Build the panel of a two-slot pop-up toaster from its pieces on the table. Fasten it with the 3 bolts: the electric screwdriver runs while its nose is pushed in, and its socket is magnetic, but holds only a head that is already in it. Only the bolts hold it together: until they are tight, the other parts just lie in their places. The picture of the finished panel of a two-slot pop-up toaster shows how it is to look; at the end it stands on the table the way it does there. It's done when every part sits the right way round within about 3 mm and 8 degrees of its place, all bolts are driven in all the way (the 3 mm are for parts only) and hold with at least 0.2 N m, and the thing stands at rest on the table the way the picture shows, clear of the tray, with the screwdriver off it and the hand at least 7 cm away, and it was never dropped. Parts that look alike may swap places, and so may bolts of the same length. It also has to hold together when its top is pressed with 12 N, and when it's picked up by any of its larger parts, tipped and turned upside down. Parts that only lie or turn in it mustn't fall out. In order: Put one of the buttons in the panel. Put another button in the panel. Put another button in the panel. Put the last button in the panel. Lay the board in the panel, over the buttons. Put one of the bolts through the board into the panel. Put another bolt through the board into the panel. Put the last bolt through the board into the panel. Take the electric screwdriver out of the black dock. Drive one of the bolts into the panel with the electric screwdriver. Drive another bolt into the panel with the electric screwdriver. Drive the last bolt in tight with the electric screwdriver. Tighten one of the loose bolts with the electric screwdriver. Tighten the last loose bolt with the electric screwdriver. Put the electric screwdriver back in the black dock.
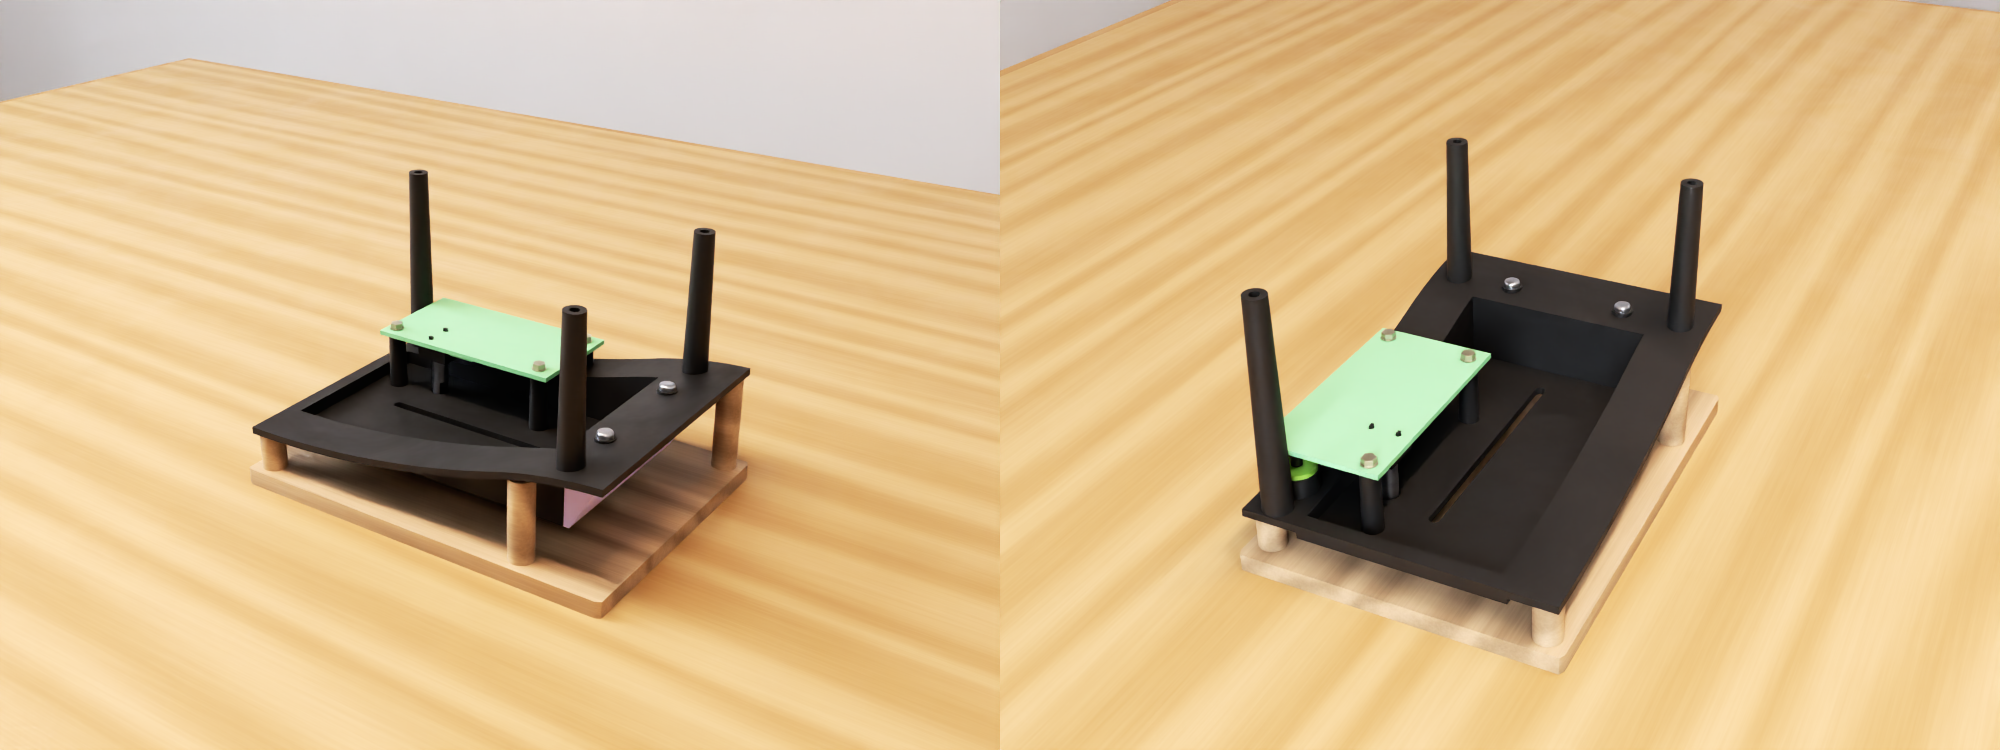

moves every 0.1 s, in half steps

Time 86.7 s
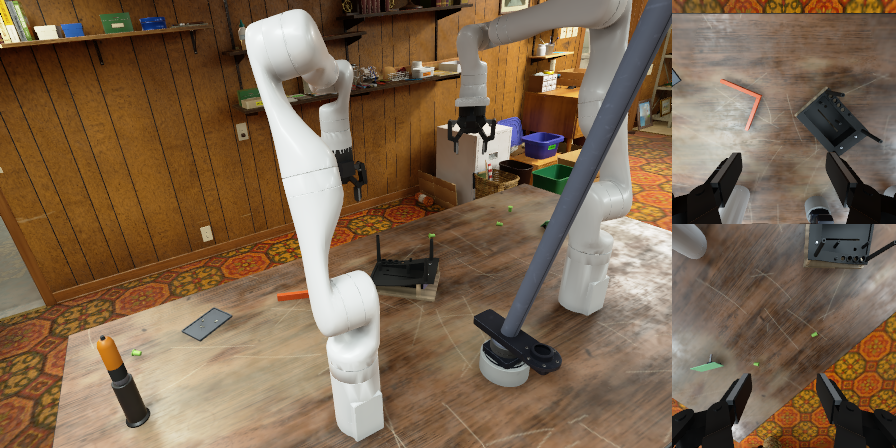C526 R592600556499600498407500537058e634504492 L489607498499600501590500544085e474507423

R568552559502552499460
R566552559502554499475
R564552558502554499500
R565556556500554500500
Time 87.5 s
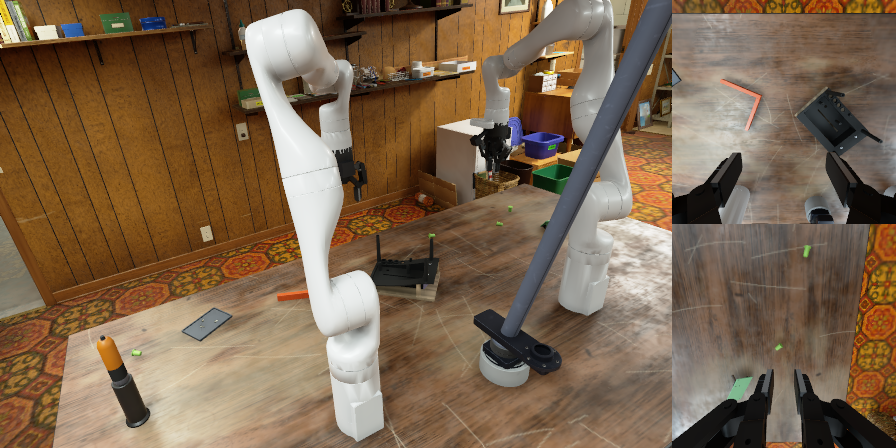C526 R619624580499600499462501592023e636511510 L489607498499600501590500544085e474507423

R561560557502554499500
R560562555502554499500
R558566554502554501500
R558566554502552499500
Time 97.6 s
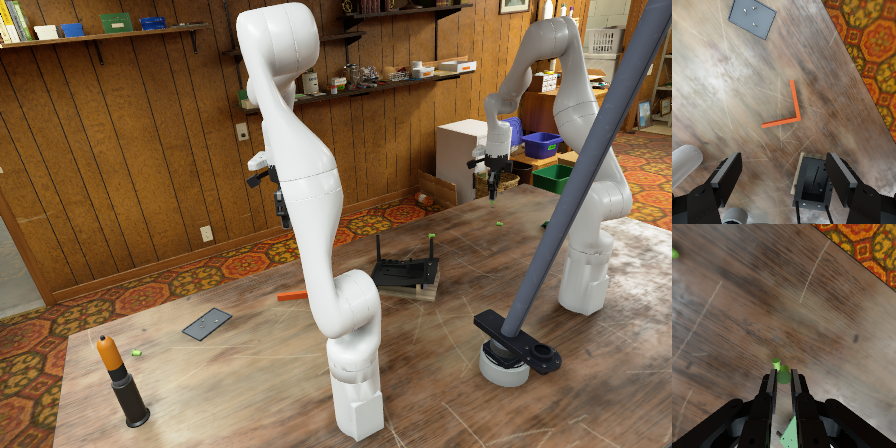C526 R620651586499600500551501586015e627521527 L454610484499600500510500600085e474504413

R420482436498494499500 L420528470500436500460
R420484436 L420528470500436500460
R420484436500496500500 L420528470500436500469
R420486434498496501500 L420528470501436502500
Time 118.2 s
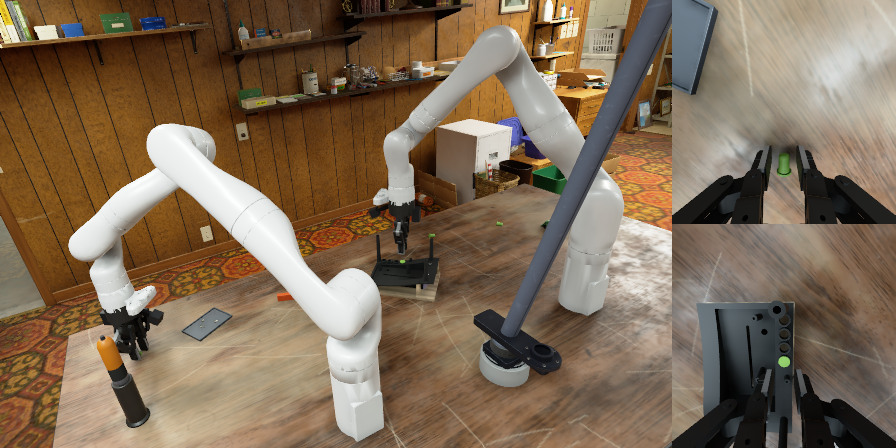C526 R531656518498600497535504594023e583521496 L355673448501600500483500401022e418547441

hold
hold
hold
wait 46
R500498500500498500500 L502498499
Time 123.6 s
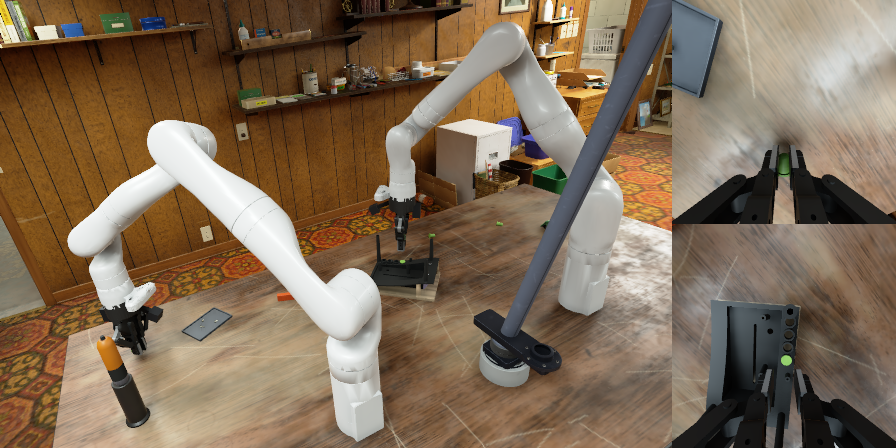C526 R530652517494600495523507597023e589519499 L356669449501600501480501402010e419545440

R474430497494450521500e576486558 L537444518504536493500
R465432496494448523500e570498565 L553452524503546491500
R459438496495448525500e558508566 L563462529505548490500
R451444496497450526500 L569470536507550489500
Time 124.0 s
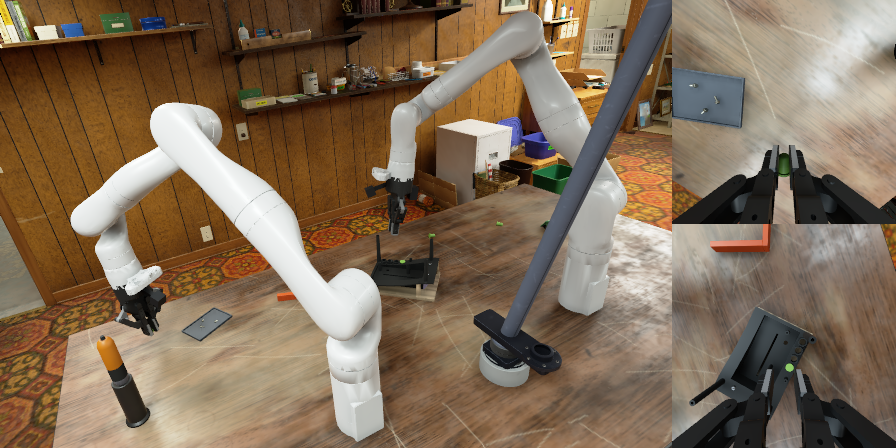C526 R523637516481597487484510598023e603517510 L366659453507600502451506413010e425536436

R441452493497448526500 L572476537509552489500
R433456493500448529500 L575478540510554491500
R426464491503446530500 L577480541512554490500
R420470491504446532500 L580482545514556490500
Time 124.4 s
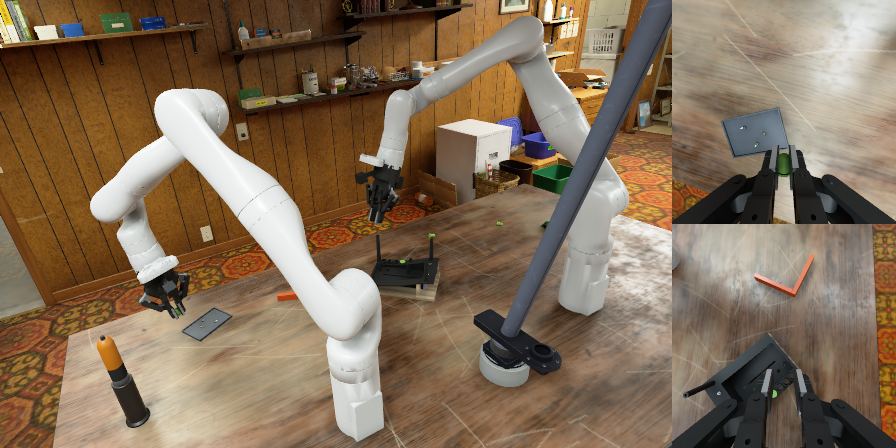C526 R509627514468592478447501585023e606521519 L382654461516599505422515439010e430530433

R419480489506448534500 L582484544516558491500
R417484489509448537500 L584484544516558491500
R416490486512450538500 L583486540516554491500
R419496489512452538500 L581488540519552492500
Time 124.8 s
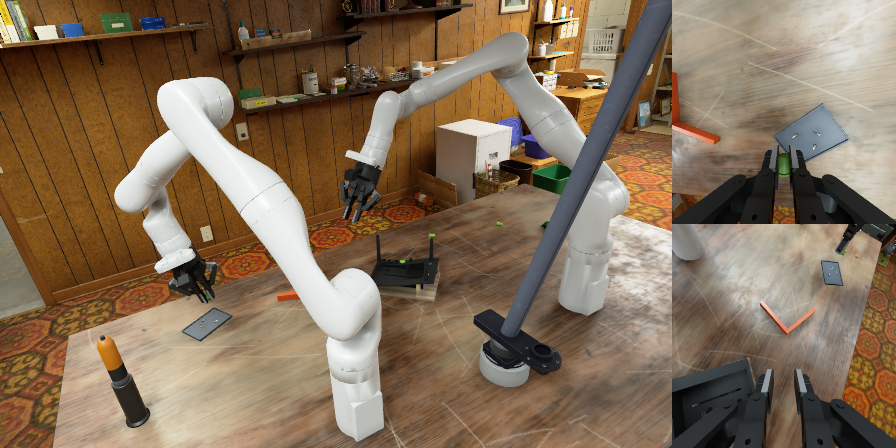C526 R492624512455584470421479558023e602531530 L400651470524597507406525478010e433526430

R421502486513454538500 L579486541520552492500
R420508484516456539500 L579486541520554492500
R421514482517458541500 L577484541521552494500
R427522480518460540500 L579488541521550494500
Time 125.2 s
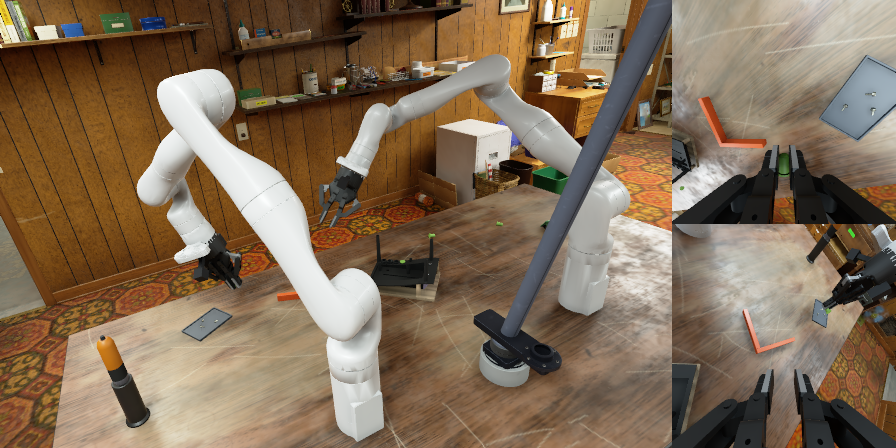C526 R476625508445574461417451526023e596545541 L416648479532594510407530520010e435524428

R433526480520464540500 L579488541524550495500e508494498
R439532477520466538500 L580486543525550494500
R451532482516472533500 L581482547527552494500
R469524486511482522500 L580480545528552496500
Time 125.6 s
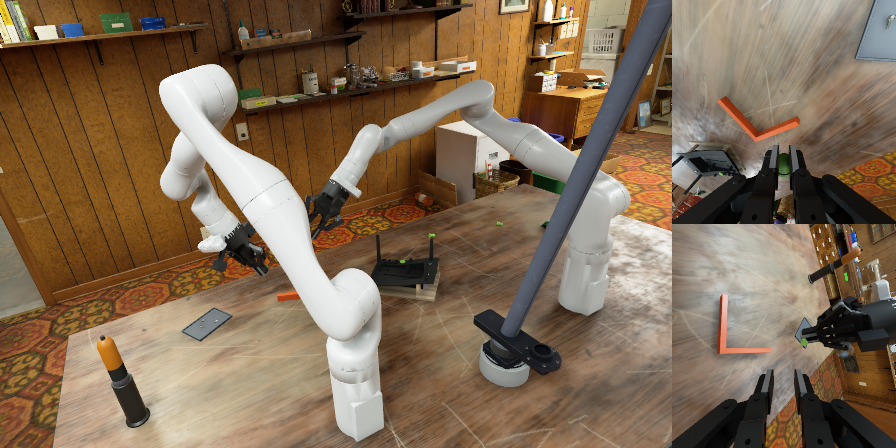C526 R463631504437564456430429498023e590562548 L433645488540591513423526558010e436523427

R483510493506492513500 L576476544528550496500
L571474541528546496500
L558476535524538497500
R502502499500500500500 L535484521516524497500
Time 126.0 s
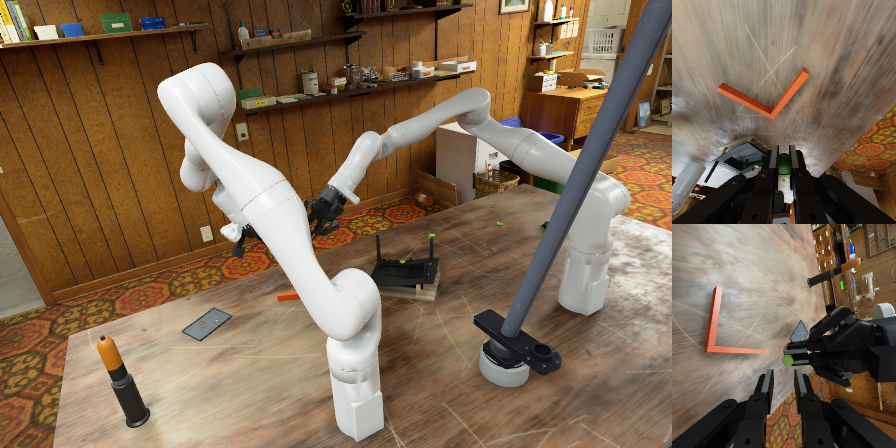C526 R461632503435561455434425493023e589565550 L448640496547587516447513584010e436523427

L517492509508512498500
hold
hold
hold
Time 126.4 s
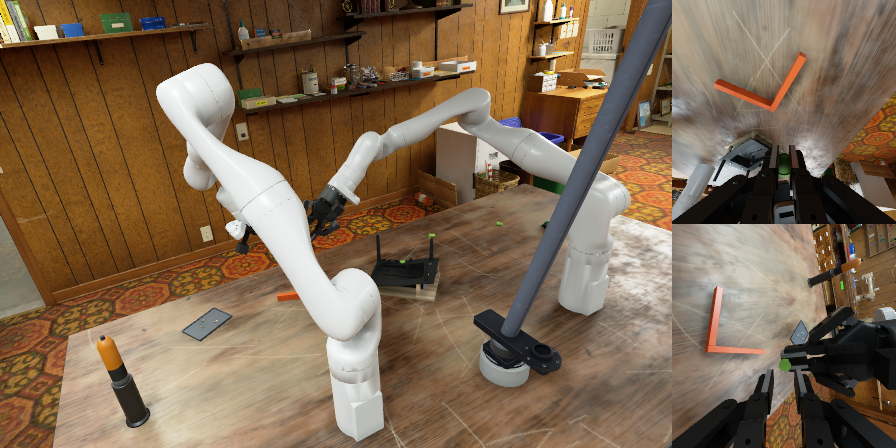C526 R461633503435561455434425493023e590565550 L450639497548586516452511587010e435523427

hold
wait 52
R496502499
R491506497
R484514490
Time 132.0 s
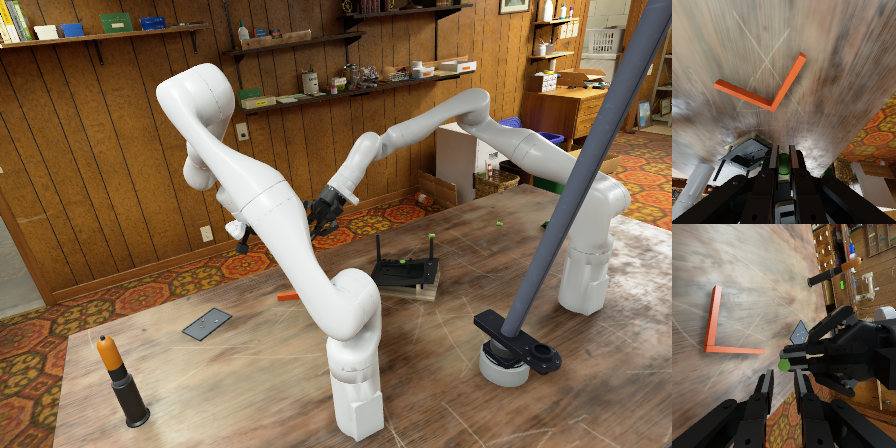C526 R460633503435561455434425493023e589566550 L450639497548586516452511587010e435523427

R481518485
R481516487
R488512493
R493508496
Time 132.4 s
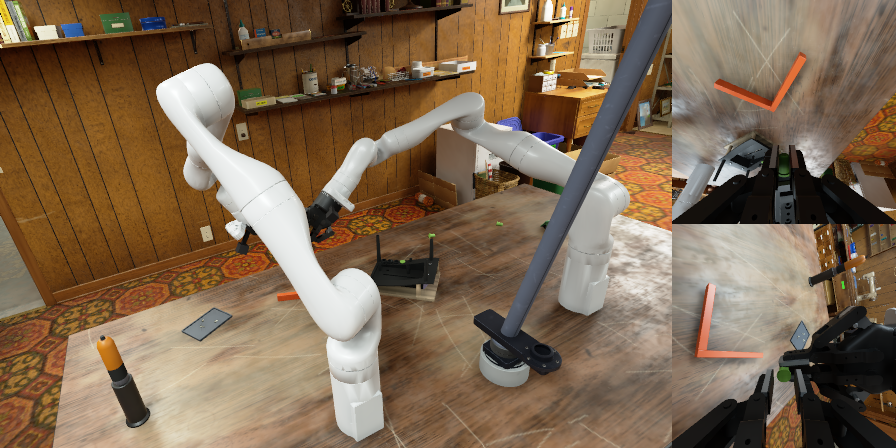C526 R457636500435562455434425493023e585568548 L450639497548586516452511587010e435523427

hold
hold
R500500500
hold
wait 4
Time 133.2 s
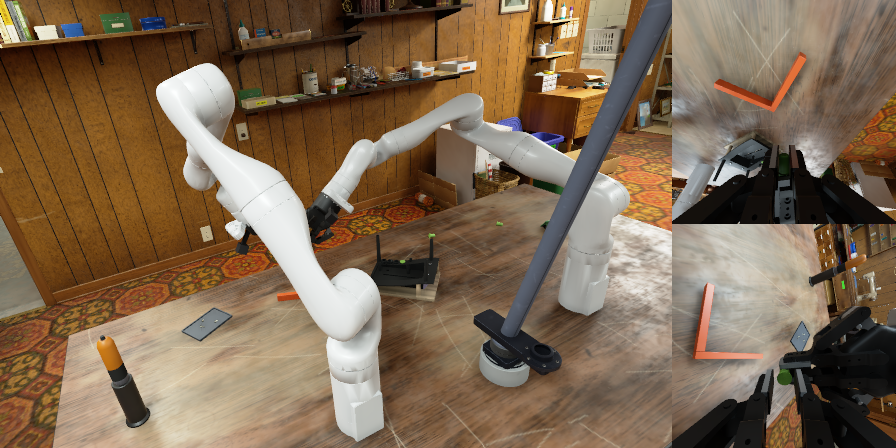C526 R456637500435561455434425493023e584568548 L450639497548586516452511587010e435523427

hold
R500500500500500500477
hold
hold
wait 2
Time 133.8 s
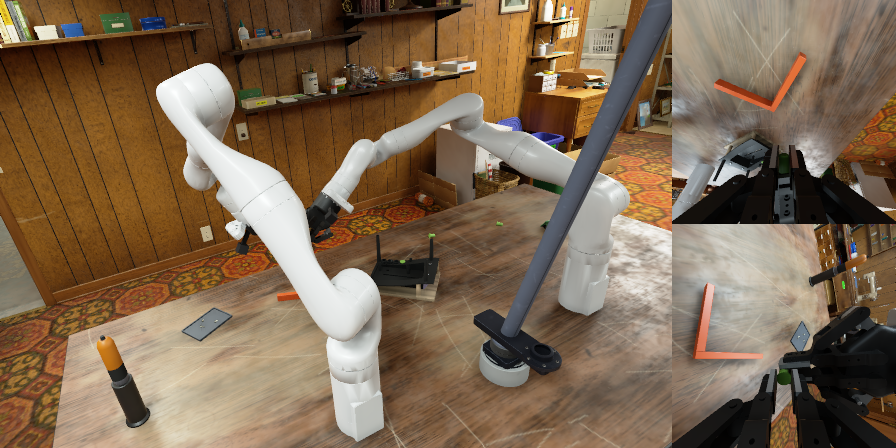C526 R456637500435562455434425493015e584568548 L450639497548586516452511587010e435523427

hold
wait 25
L500498500500500500514
L500498500500500500513
hold
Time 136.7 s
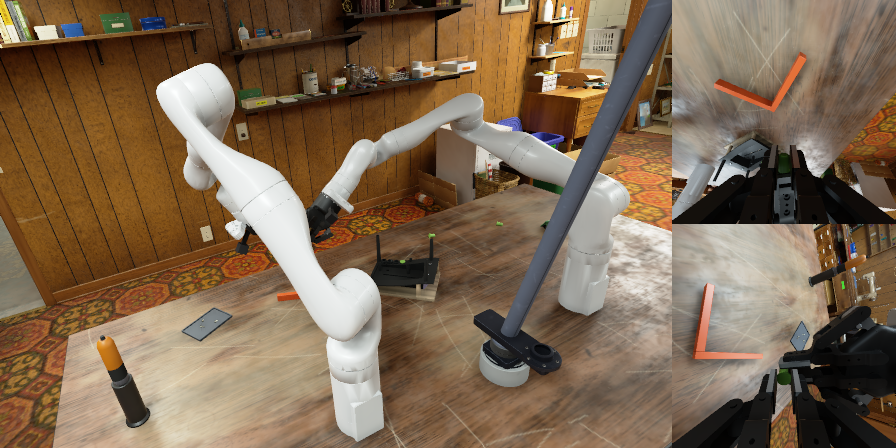C526 R456637500435562455434425493015e584568548 L450639497548586516452511587022e435523427

hold
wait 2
R501498502
R503496503 L498500499
R511490507502498499500 L493498496
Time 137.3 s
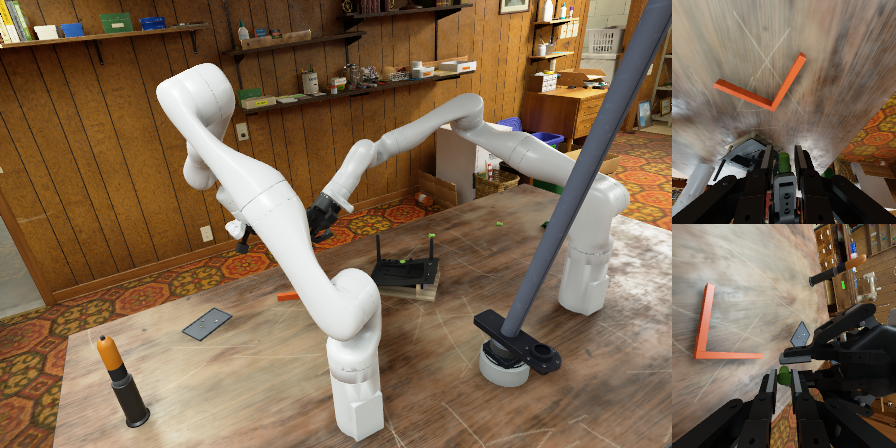C526 R457637500435562455434425493015e584568548 L450639497548586516452511587023e435523427

R528478517508496498500 L481490491
R545470526515492495500 L471480486
R563468529525484492500 L467470487
R577472527532478488500 L474468489
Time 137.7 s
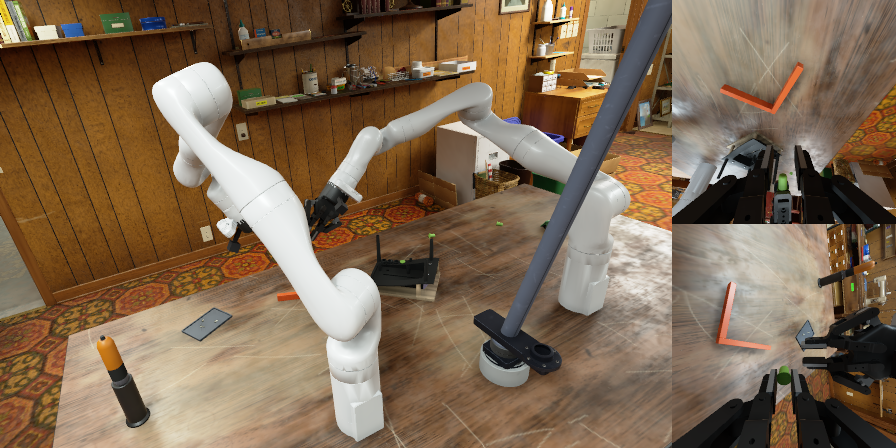C526 R468631506441570459433430477015e593556547 L444634495548586516452511587023e435522423

R585478526537476485500 L484476494
R589484523537474483500 L493488496
R592492522536472481500 L499498498
R594498522534470481500
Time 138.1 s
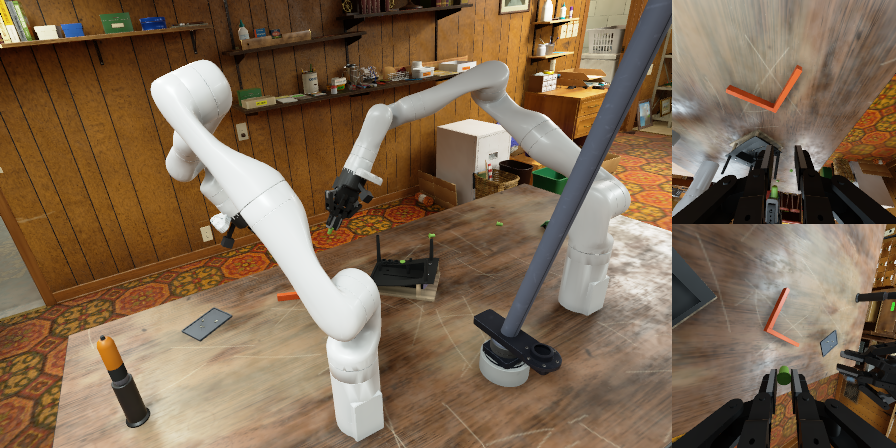C526 R485628510455583468432445452015e598546542 L443632494548586516452511587023e435521422

R594502522533470479500
R594508520531468478500
R594512515531466478500
R595520517529466477500
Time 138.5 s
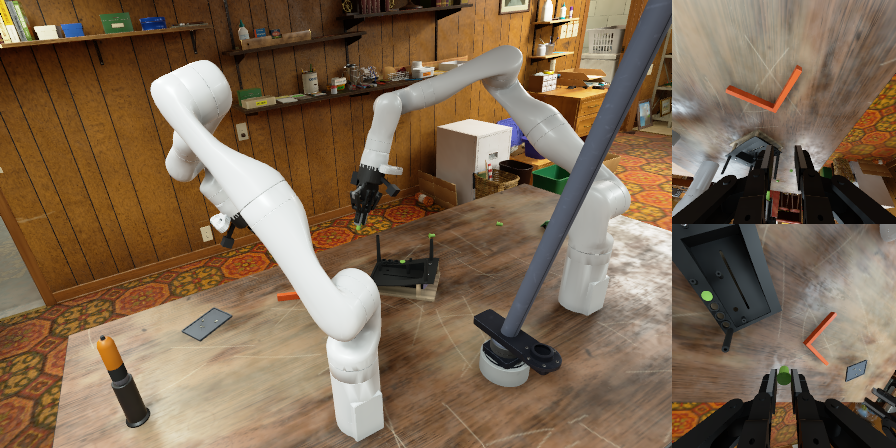C526 R505629514473594480441467426015e603537537 L443632494548586516452511587023e435521422

R593528516526468475500
R586538516524468476500
R572550510522466477500
R555558509520470477500e470512497
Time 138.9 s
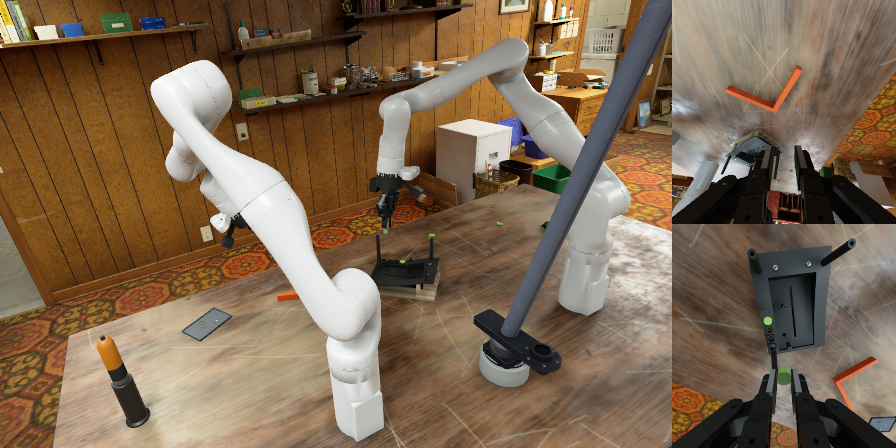C526 R523637518492599493457490410015e604534534 L443632494548586516452511587023e435521422

R535564504513480481500
R516560499507488489500
R506556498
R501550498
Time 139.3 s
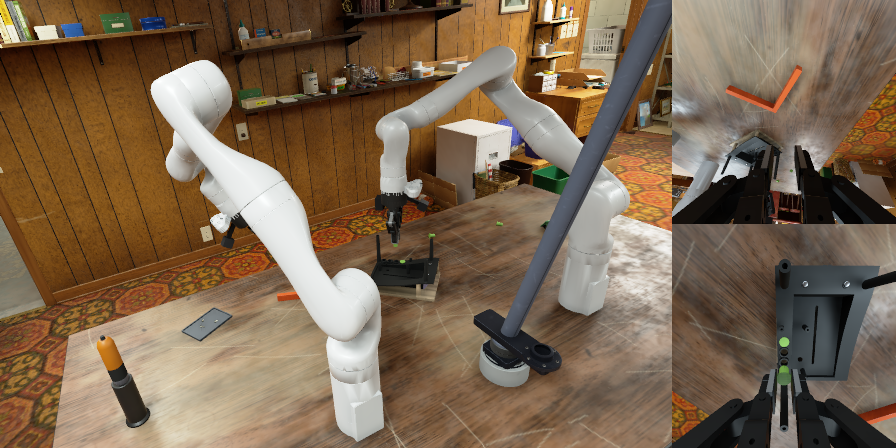C526 R528649518501600499466500406015e597538536 L443632494548586516452511587023e435521422

R498546501
R499538498
R500524500
R501512502
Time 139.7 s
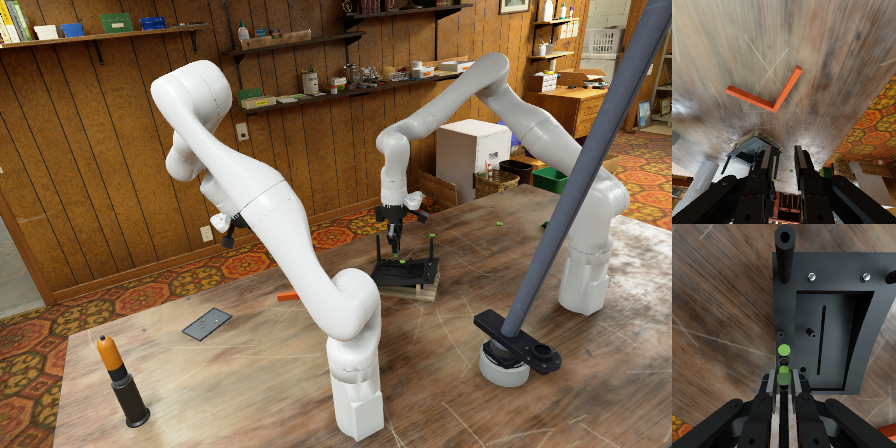C526 R528657518501600499466500406015e595542537 L443632494548586516452511587023e435521422

hold
hold
hold
hold
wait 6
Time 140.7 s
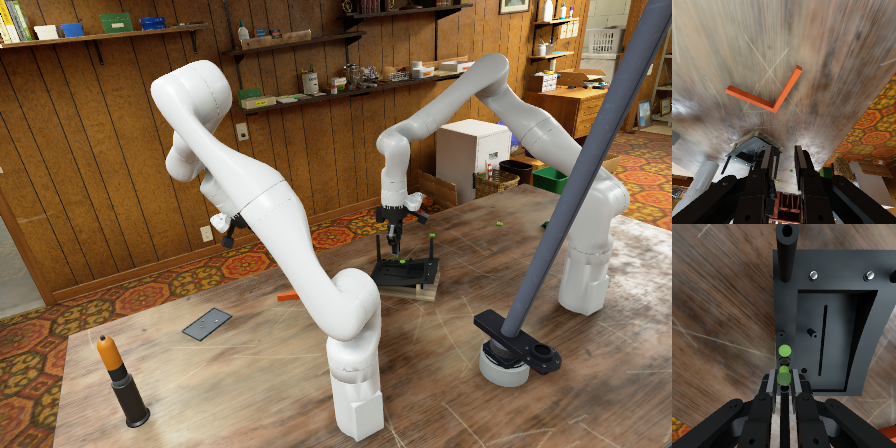C526 R528658519501600499466499406015e595542537 L443632494548586516452511587023e435521422

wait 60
R499504498
R499506498
R499510498
R500512500502500501500
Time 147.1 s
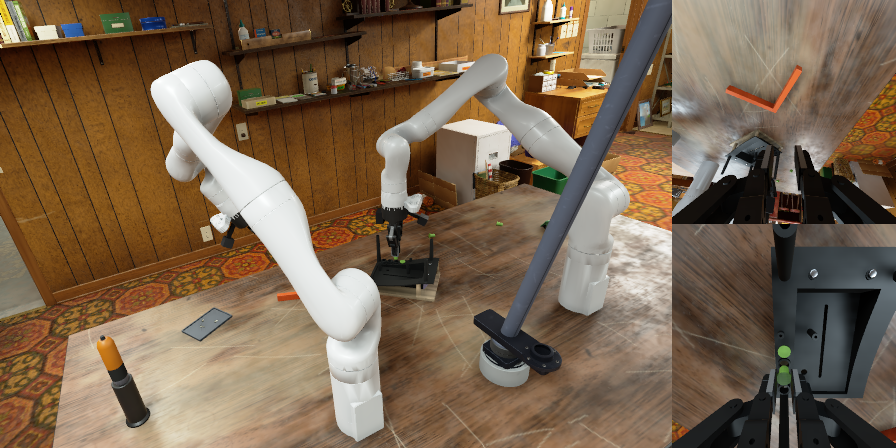C526 R528659519501600499466500406015e594542538 L443632494548586516452511587023e435521422

R502514499
R499512498
R500510500
R500510500
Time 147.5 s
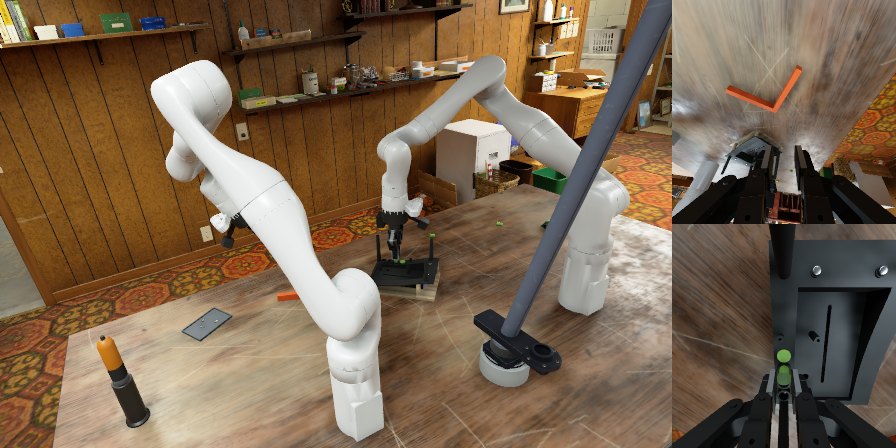C526 R528662518500600500466500406015e593543538 L443632494548586516452511587023e435521422

R500508500
R500510500
R500510500
R500512500
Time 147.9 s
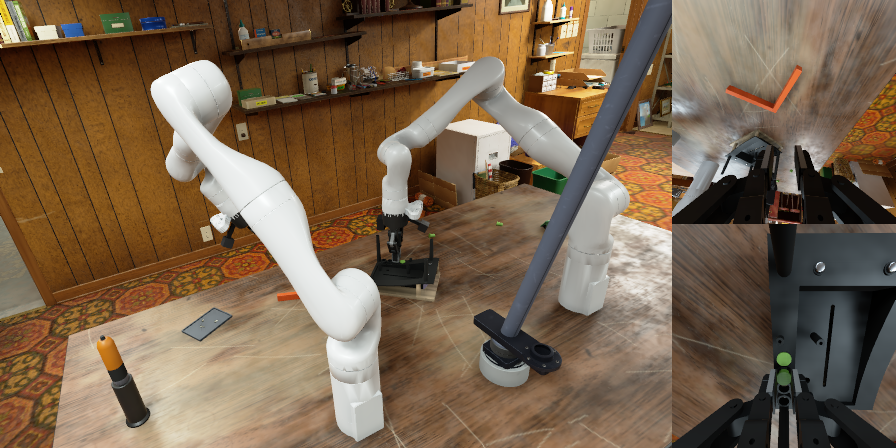C526 R528664518500600500466500406015e593544538 L443632494548586516452511587023e435521422

R498508501
hold
R500502500
hold
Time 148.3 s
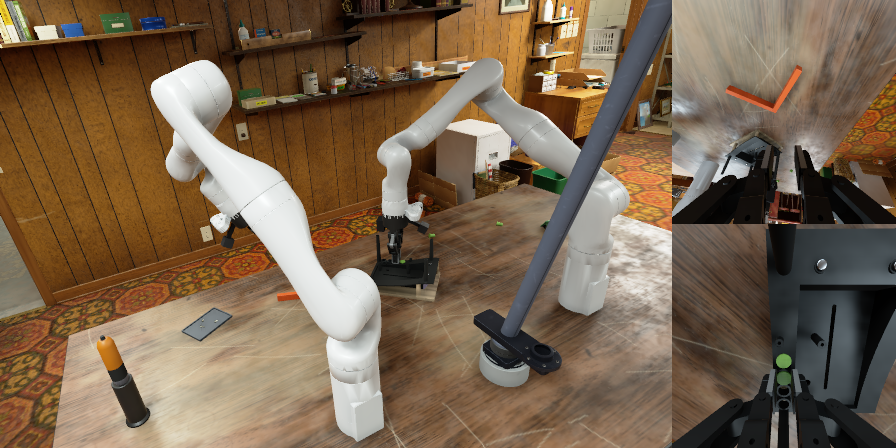C526 R528665518500600500466500406015e592545538 L443632494548586516452511587023e435521422

hold
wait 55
R500500500500500500514
R500500500500500500508
hold
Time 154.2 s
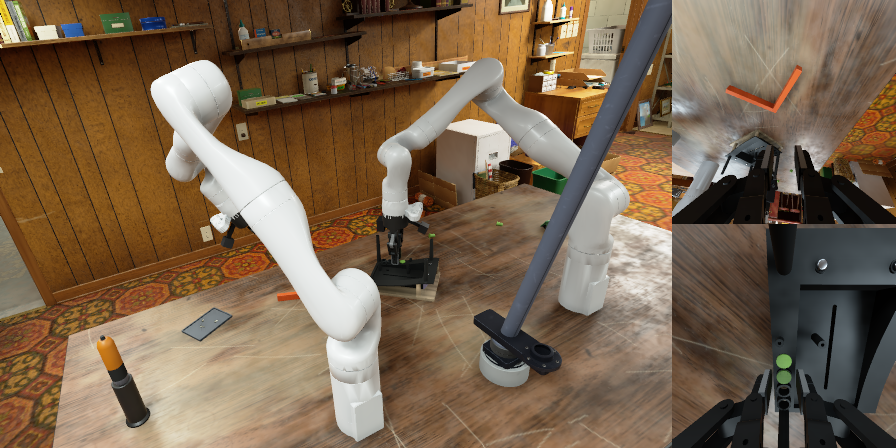C526 R528665518500600500466500406029e592545538 L443632494548586516452511587023e435521422

hold
hold
hold
R500500500500500500504
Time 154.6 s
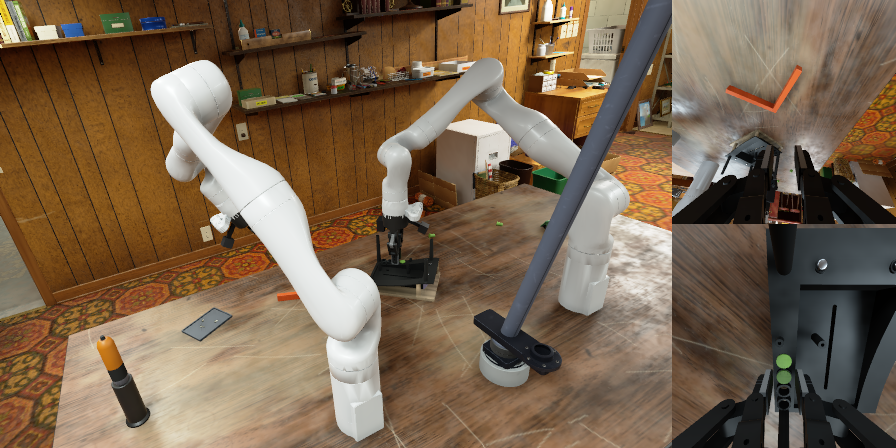C526 R528665518500600500466500406023e592545538 L443632494548586516452511587023e435521422

hold
R500498500
R500494500
R500484500
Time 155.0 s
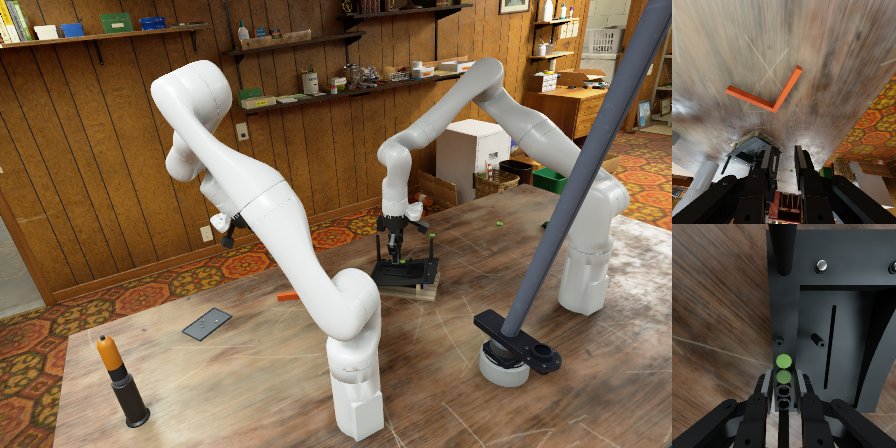C526 R528665518500600500466500406023e592544538 L443632494548586516452511587023e435521422

R501464502500502500500
R503448503500510500500
R507442510498526501500
R517448520498544501500
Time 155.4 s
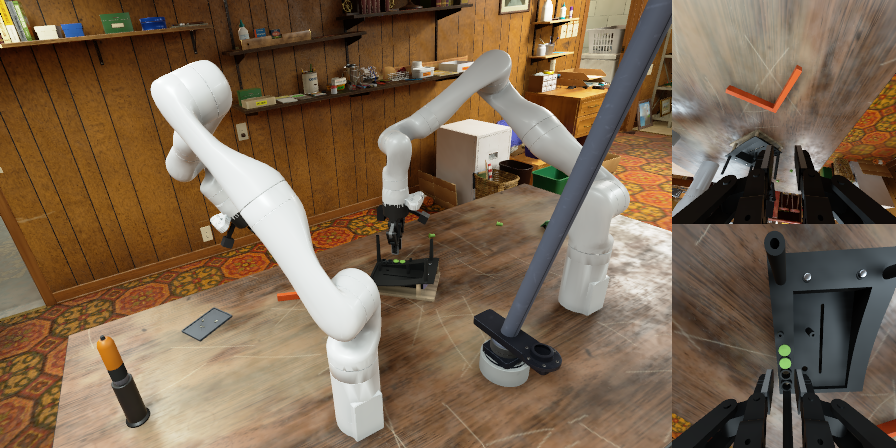C526 R529655519500600500458500409023e597539536 L443632494548586516452511587023e435521422

R525456534500556500500
R533468540498562501500
R540480549498564501500
R540486549498564501505
